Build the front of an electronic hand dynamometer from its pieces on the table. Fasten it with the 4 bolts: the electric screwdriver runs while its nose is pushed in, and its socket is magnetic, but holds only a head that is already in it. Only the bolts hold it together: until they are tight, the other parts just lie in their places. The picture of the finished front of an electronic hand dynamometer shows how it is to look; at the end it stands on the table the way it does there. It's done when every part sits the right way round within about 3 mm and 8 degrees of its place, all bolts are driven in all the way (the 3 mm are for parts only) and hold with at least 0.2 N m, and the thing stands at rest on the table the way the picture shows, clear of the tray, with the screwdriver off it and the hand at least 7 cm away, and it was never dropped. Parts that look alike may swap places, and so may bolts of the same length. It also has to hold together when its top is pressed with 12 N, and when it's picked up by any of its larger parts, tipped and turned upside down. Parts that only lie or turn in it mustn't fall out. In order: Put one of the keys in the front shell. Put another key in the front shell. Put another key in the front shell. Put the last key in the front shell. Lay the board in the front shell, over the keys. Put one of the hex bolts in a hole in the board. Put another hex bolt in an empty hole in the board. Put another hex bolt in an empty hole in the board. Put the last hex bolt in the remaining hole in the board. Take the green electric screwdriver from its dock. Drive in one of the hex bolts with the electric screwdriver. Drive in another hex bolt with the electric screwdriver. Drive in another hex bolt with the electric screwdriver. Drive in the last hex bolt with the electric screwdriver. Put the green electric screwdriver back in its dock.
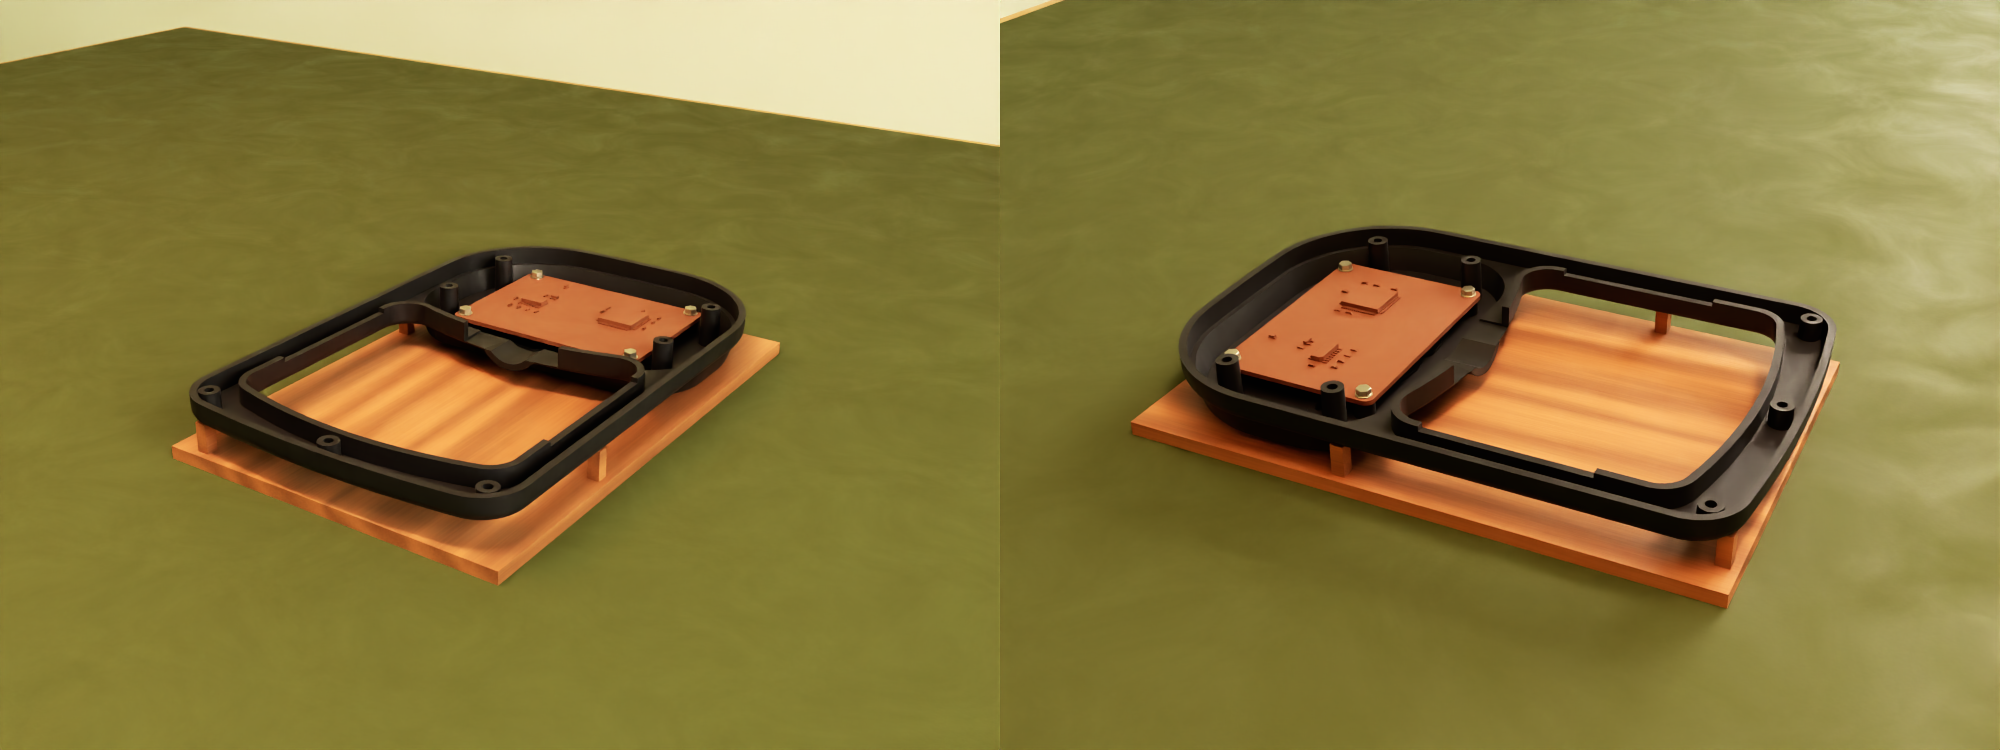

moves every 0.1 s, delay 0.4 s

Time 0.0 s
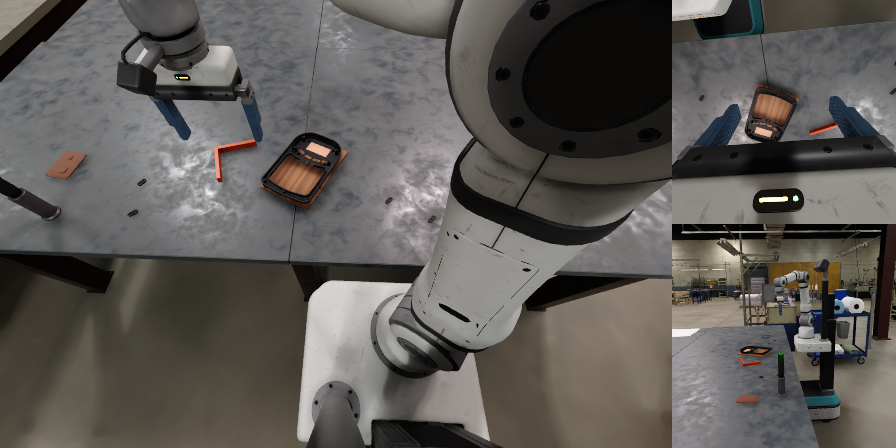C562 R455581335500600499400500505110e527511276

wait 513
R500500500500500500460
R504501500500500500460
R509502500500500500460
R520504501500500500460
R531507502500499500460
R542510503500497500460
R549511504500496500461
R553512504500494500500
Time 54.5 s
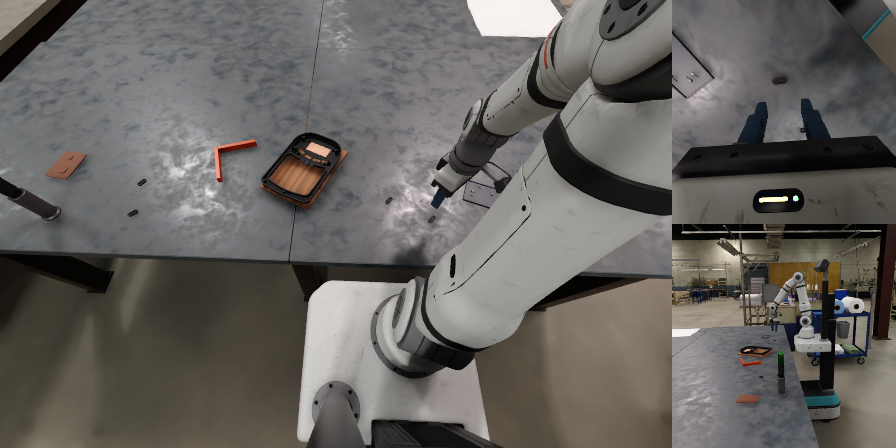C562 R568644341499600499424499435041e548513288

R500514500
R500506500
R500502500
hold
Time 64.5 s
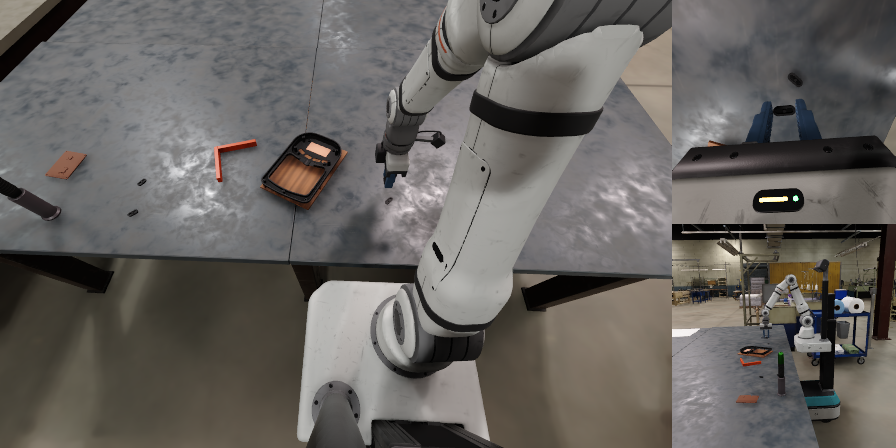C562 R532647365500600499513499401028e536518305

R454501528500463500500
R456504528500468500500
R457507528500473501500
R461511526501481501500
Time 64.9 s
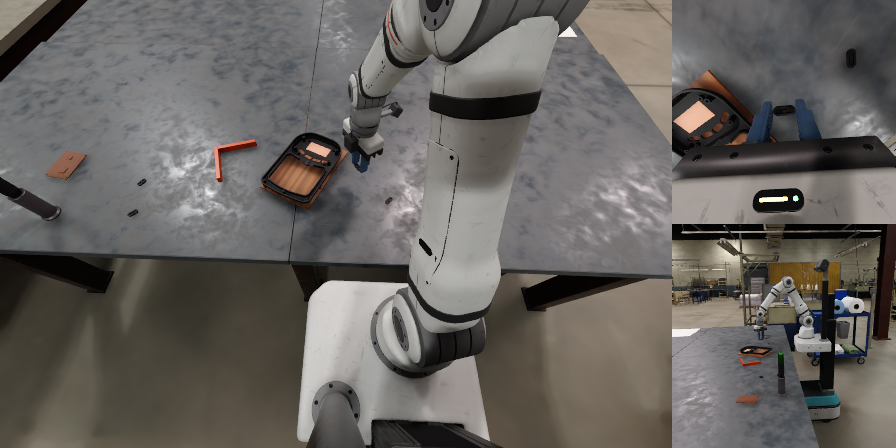C562 R514647378500600500564500423028e528523314

R466516522501489501500
R477520515500495500500
R488522508500498500500
R496519503
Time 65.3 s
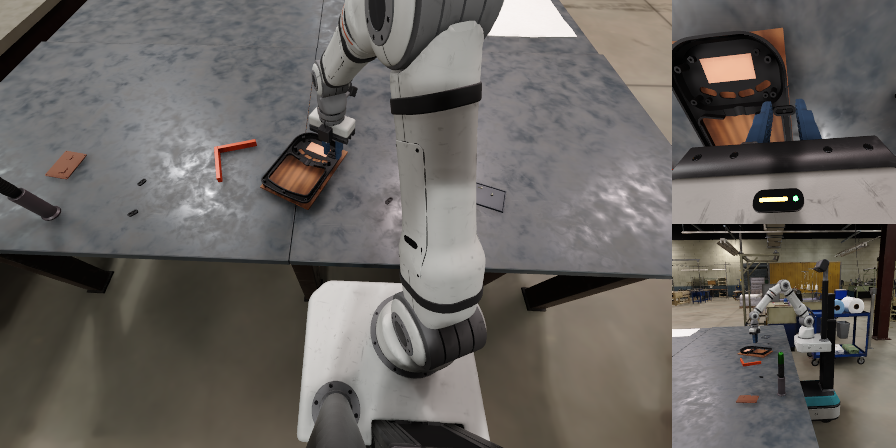C562 R495649389500600499591500458028e518531324

R499513501
R500506500
R500502500
hold
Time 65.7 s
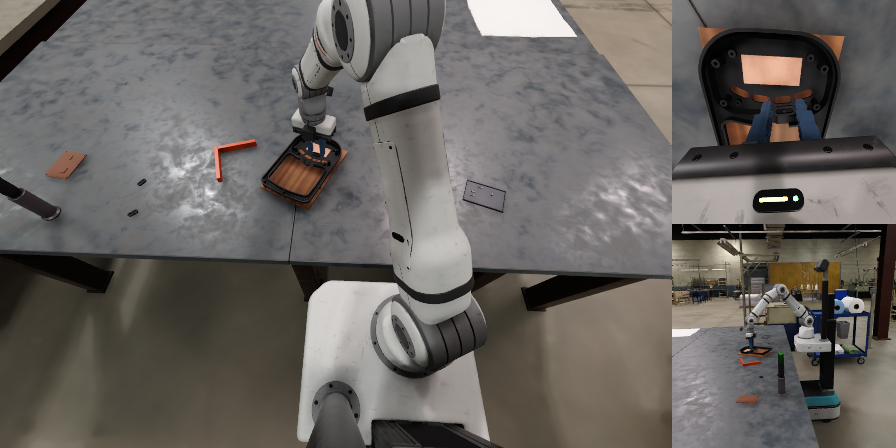C562 R487657395500600499594499465028e514538330

hold
hold
hold
hold
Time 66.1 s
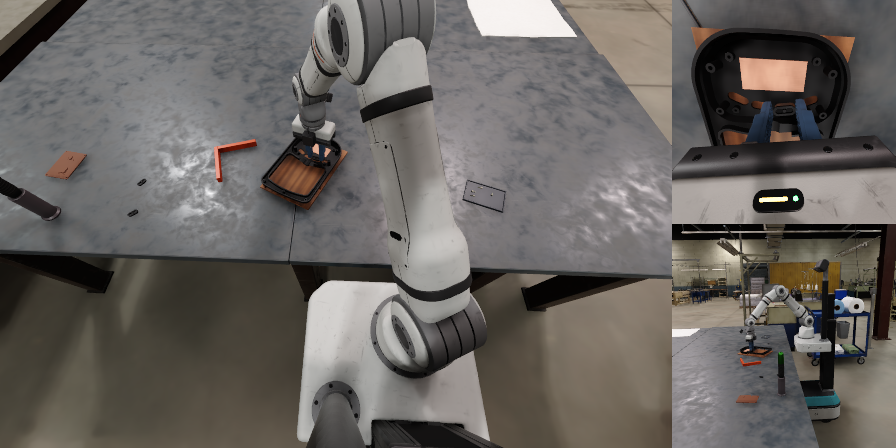C562 R487659395500600500594500465028e513539331

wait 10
R501501500
R501503500
R501503500
R500502500
hold
R499501500
R500501500
R500501500
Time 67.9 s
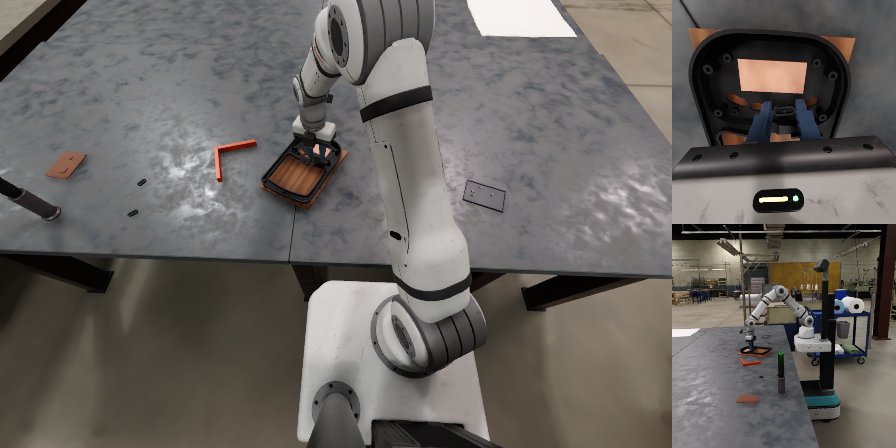C562 R487661395500600499594500465028e513539332

R500501500
hold
hold
hold
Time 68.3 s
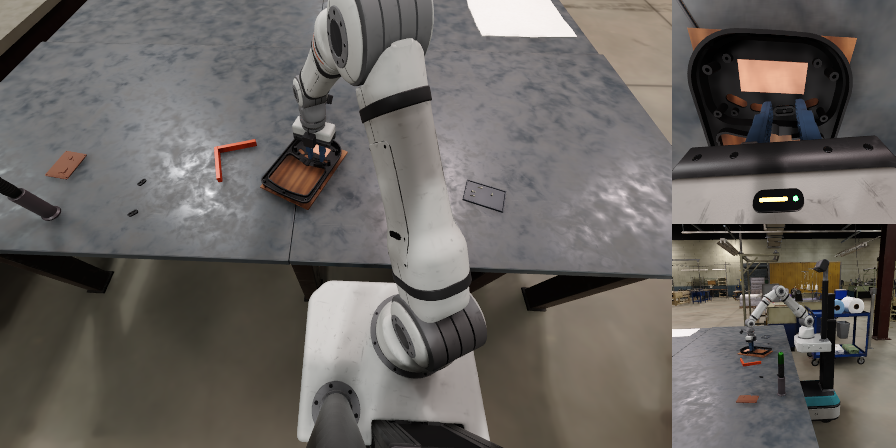C562 R487661395500600500594500465028e513540332

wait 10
R500500500500500500515
R500500500500500500504
hold
hold
hold
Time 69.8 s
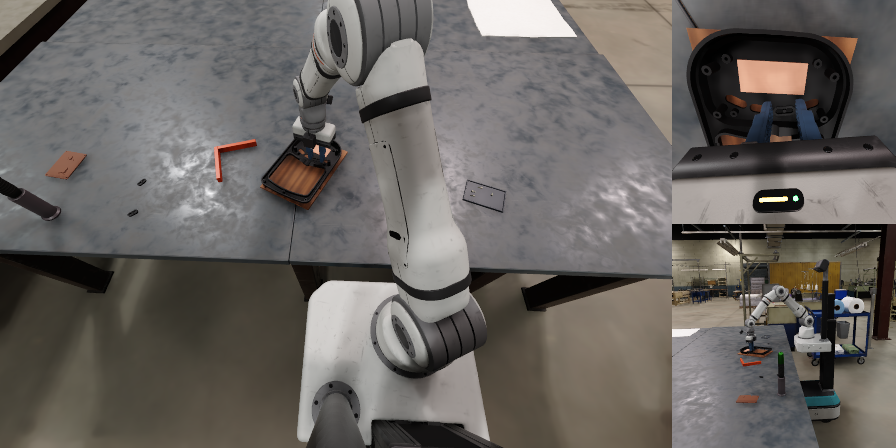C562 R487661395500600500594500465028e513540332

hold
hold
hold
hold
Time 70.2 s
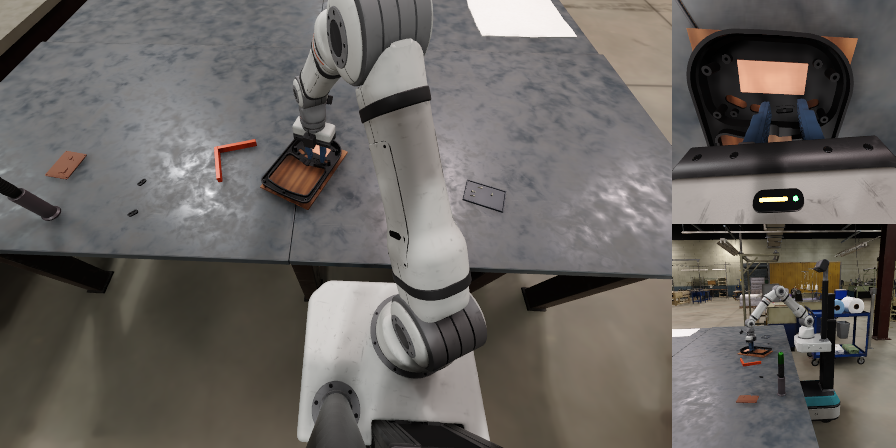C562 R487661395500600500594500465032e513540332

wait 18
R500498500
R500493500
R502486498500501500500
R507478495500504500500
R514475490500510500500
R525478483500522500500
R533485477500532500509
R535491476500539500500
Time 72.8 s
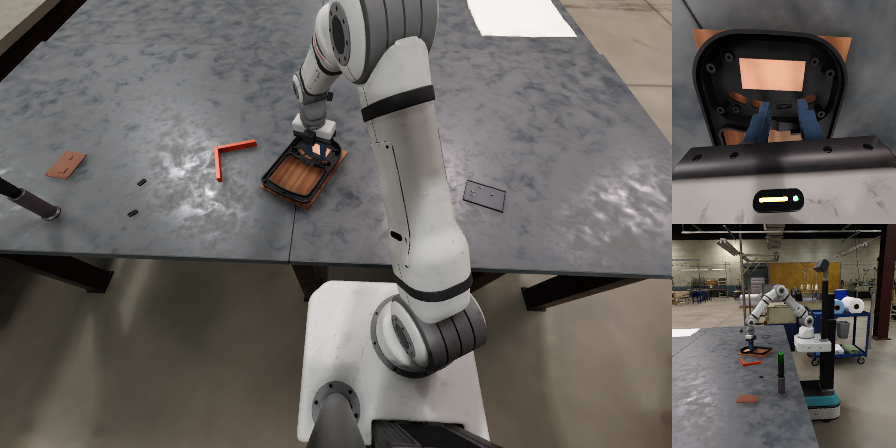C562 R488656394500600500593500463032e515537329

R534495476500541500500
R533497476500542500500
R533498476499543500500
R533500477499543500500
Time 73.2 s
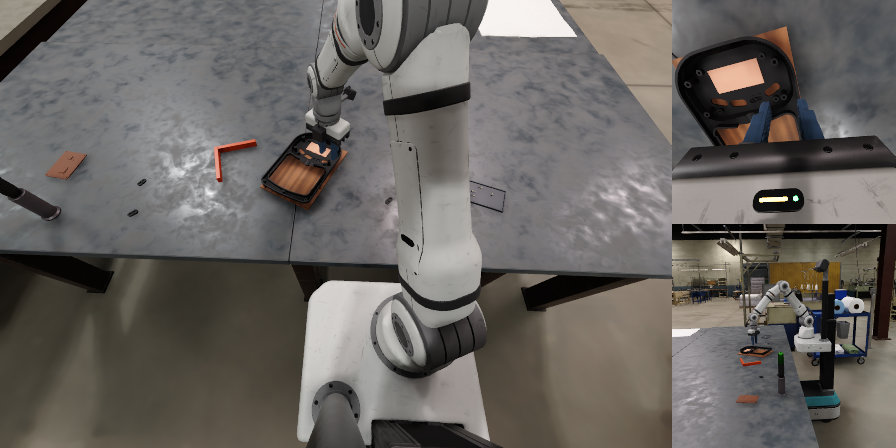C562 R500649386500600500569500428036e522528320

R533502477499542499500
R534503476500542499500
R533504476500542500500
R533506476500542500500
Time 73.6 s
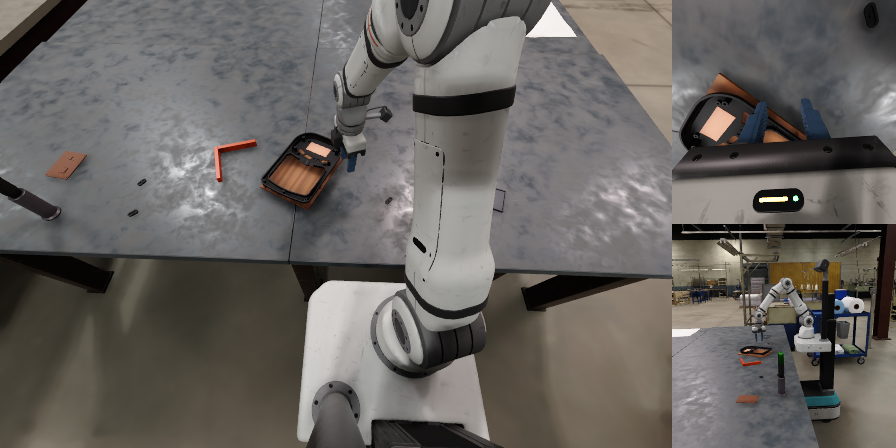C562 R514648376499600500514500401041e529523313

R533509476499538500500
R532513478500530499500
R528517481500520499500
R519520486500511500500
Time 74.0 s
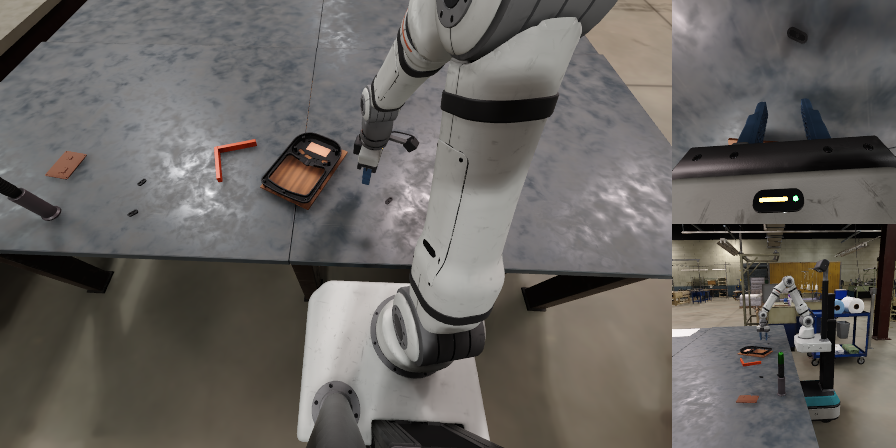C562 R528650366500600500455500411041e535519308

R511520491
R505515496
R502509499500500499500
R501504500
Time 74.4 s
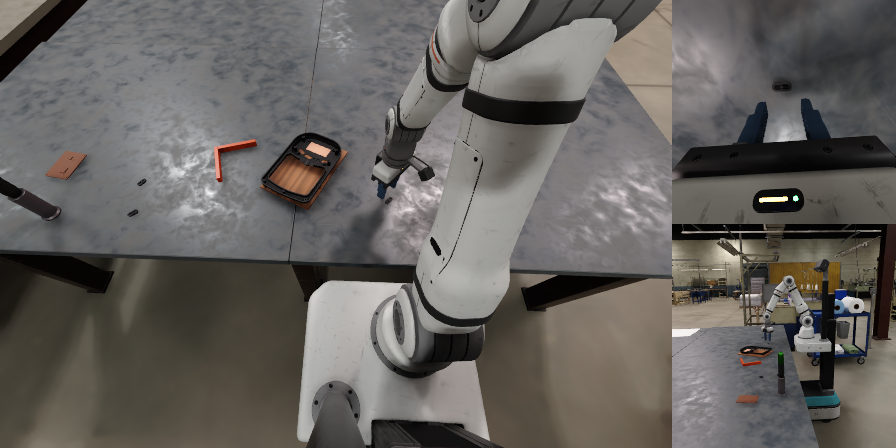C562 R539657358500600500428500430041e540519309

hold
R500500500
hold
hold
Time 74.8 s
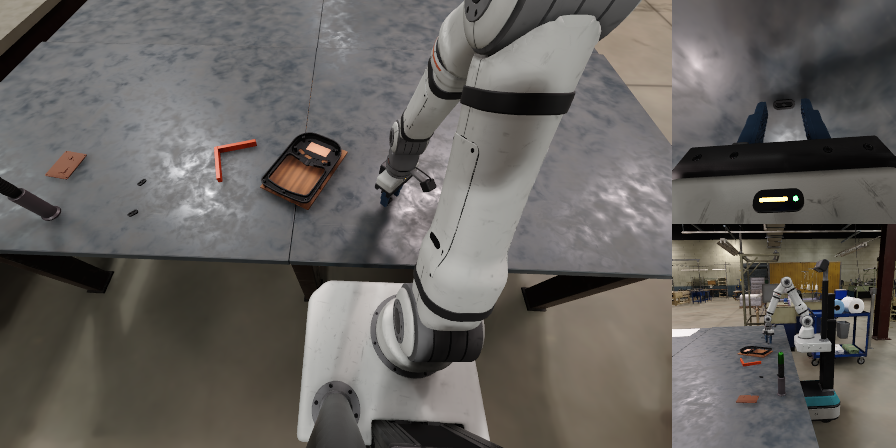C562 R540662357500600500428500431041e540521312

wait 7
R499501501
R498503502
R497504502500499500500
R498503501
R500502501
hold
R500501500
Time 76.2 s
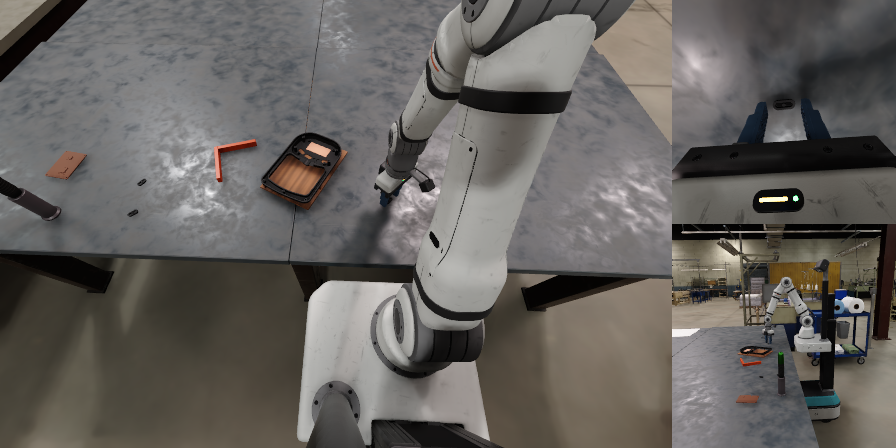C562 R540663357500600500428500431041e540522313

R500500500500500500496
hold
R500500500
R500500500500500500496
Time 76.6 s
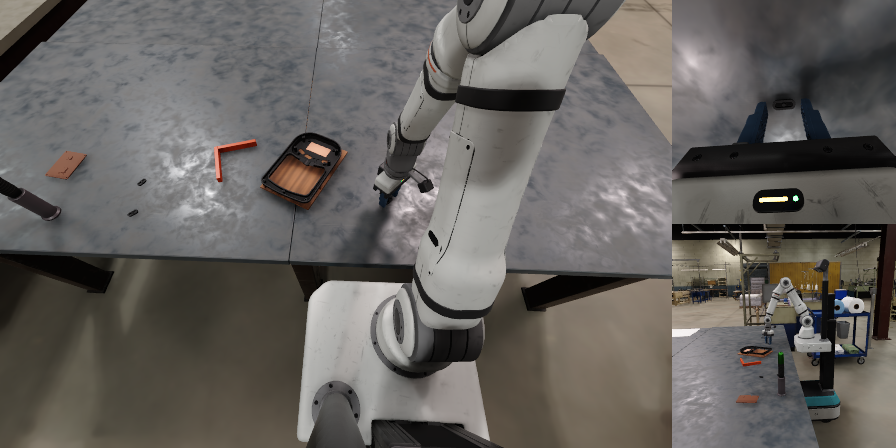C562 R539663358500600500429500430041e540522314

hold
R500500500500500500496
hold
R500500499500500500496
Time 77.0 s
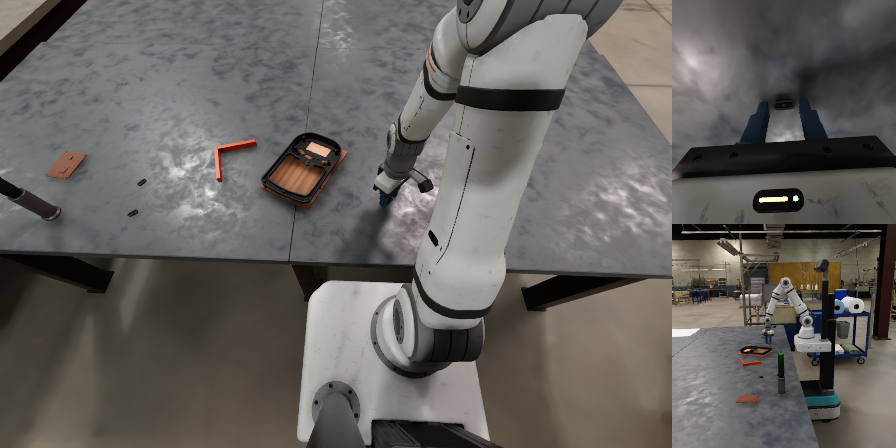C562 R539664358500600500429500430033e540523314

hold
R500500500500500500496
hold
hold
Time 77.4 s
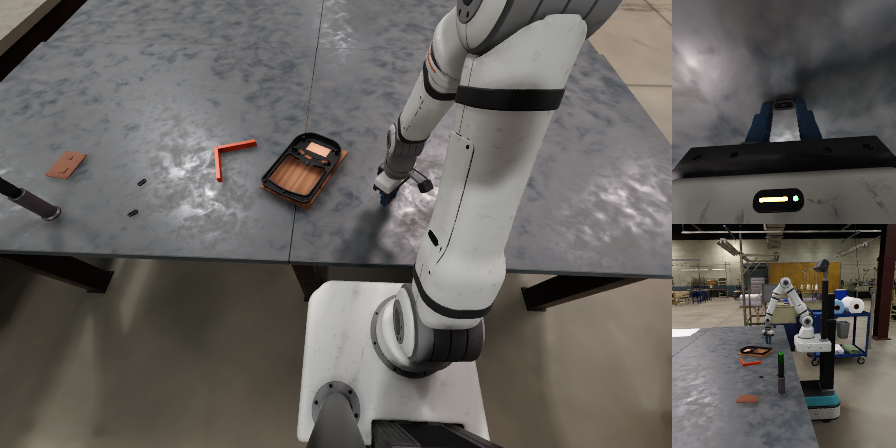C562 R539664358500600500429500430028e540522314

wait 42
R500499500
R500495500
R499490501
R495481504500503500500
R489473508500506500500
R478472517500512500500
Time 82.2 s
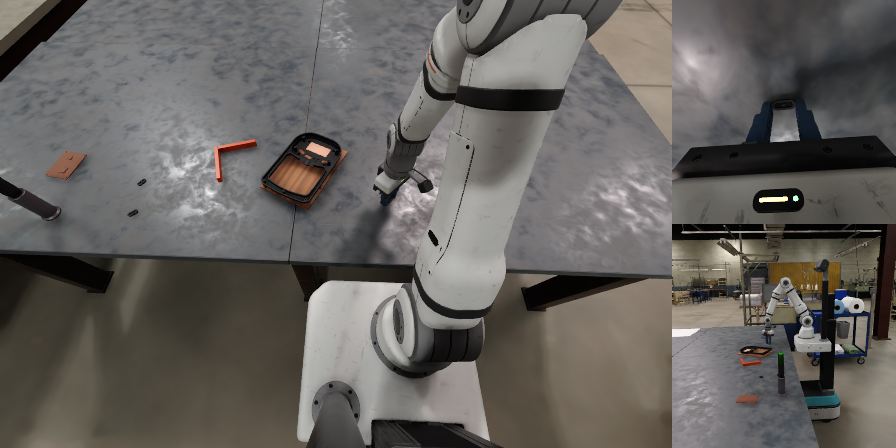C562 R539663358500600500429500430028e540522314

R468477525500519501500
R460485531500523501500
R458490533500525500500
R457494533500526500500
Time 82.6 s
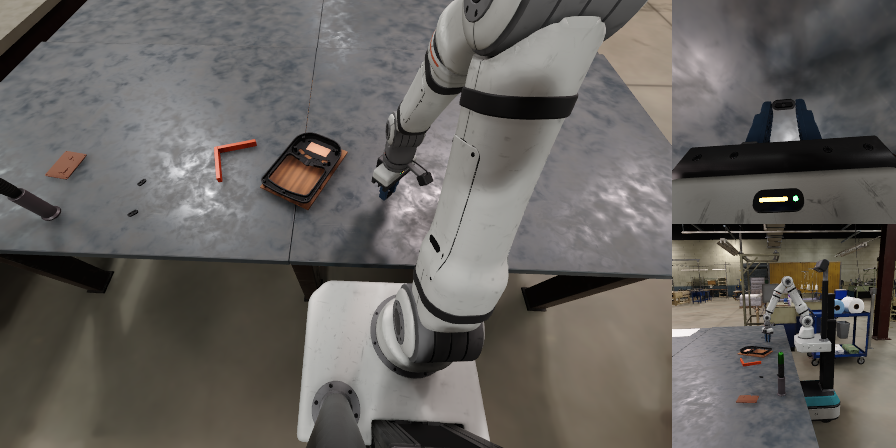C562 R536655360501600500424501435028e538519307

R456498533500526501500
R456501533500525501500
R458504532500524501500
R462509530500519501500
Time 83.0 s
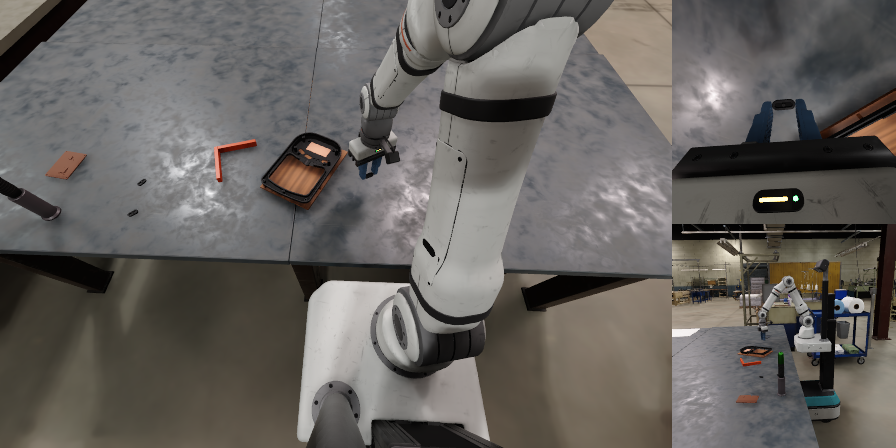C562 R520648373501600500407501464028e530522312

R467514526501512501500
R478519517501506500500
R488521509
R496517504
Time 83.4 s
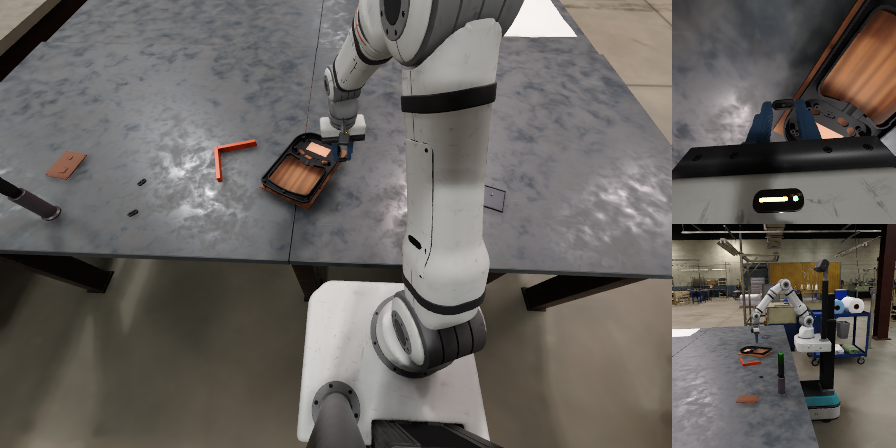C562 R502649387501600499400501498028e522530323

R499512501
R500506500
hold
hold
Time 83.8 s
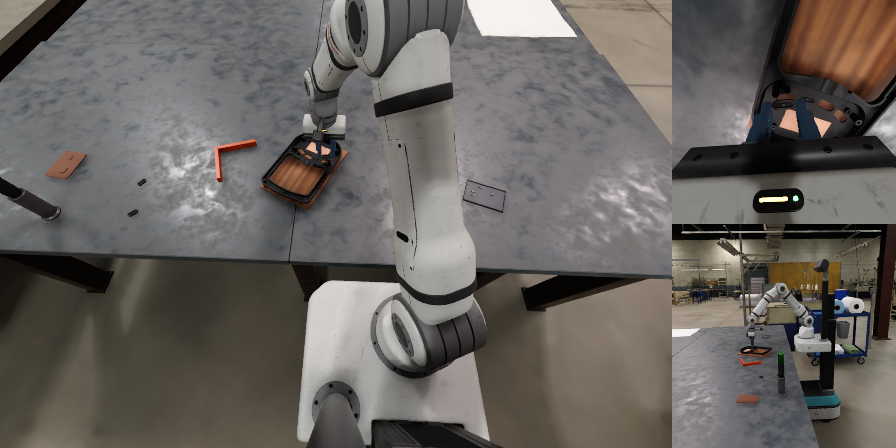C562 R494657394501600500400501506028e517536329

hold
hold
hold
hold
